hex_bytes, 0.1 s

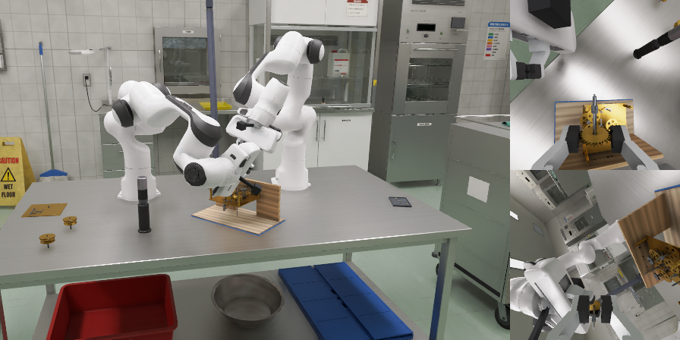R -17 401 1481, 53 16 83, -50 85 15, 11. L -35 364 1581, -47 83 -29, -79 -25 56, 30. Camera 663, 0 26 96, 100 -2 0

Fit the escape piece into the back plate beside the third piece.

7B57FE805800800800DCE800800800800800800B77
